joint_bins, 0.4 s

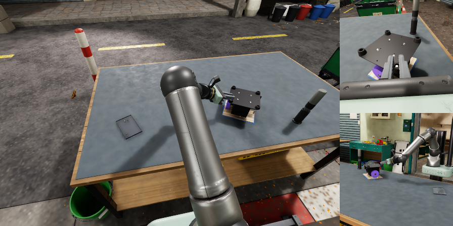R joints -12 52 -32 91 -65 53 -51, 602 -306 146, 0 -95 -31, -100 0 2, 10. Torso joints 441. Base. Camera 12 135 694, 69 -13 -71, -18 -98 0

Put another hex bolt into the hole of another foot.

128 127 128 128 128 128 127 61 128 128 128 128
